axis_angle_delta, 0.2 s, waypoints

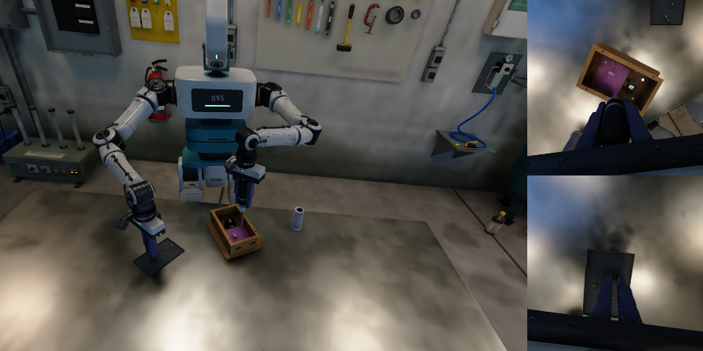R 566 -250 30, 0 0 -100, -75 -66 0, 10. L 489 73 170, 0 0 -100, -61 -79 0, 34. Base. Camera 1312 -71 855, -80 20 -56, 19 98 9

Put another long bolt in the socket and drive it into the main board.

right position: 0.0 0.0 0.0
left position: -0.1 -0.1 0.0; rotation: -0.97 0.23 -0.04 0.3; gripper: 2.4
base: 0.0 0.0 0.0
